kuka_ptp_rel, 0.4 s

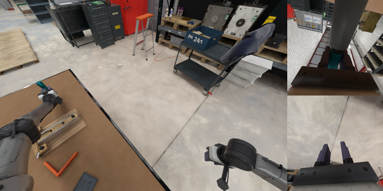R joints 79 63 -97 128 76 -80 67, 389 -269 161, 0 1 -100, 0 100 1, 32. L joints 38 64 -63 29 -49 -32 152, 447 927 147, 51 86 0, -86 51 0, 29. Torso joints 339. Base. Head 20 52. Camera 230 26 722, 58 21 -79, 34 -94 0

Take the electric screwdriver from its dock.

R: PTP_REL {A1 0.55, A2 0.15, A3 -0.09, A4 0.21, A5 0.45, A6 -0.17, A7 -0.02}
L: PTP_REL {A1 0.73, A2 0.80, A3 -2.37, A4 1.04, A5 2.11, A6 -0.48, A7 -0.36}
L: GRIP(0.1)
SET_torso({t1 23.6})
